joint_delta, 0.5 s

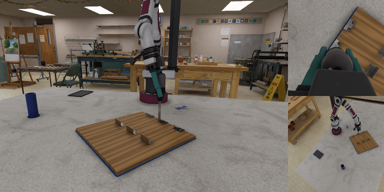R joints -1 21 120 18 46 -114, 348 83 134, 5 32 -95, 98 -17 0, 38. Camera 1015 151 295, -95 -20 -26, -21 98 2

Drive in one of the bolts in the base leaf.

R479485458461546543490
